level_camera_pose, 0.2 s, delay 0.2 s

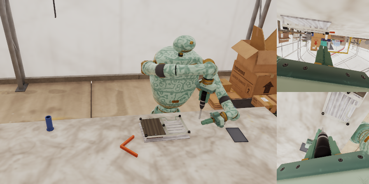R 441 734 1243, 0 100 0, -71 0 71, 34. L 471 911 1240, -95 25 -18, 16 -11 -98, 2. Base. Camera 1013, 2 49 87, 100 -4 0
R610684561500600500429500571034 L618728560405525482516489402002 B500500500

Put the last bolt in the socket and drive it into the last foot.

R610683561500600500429500571000 L613726561403515480520500402000
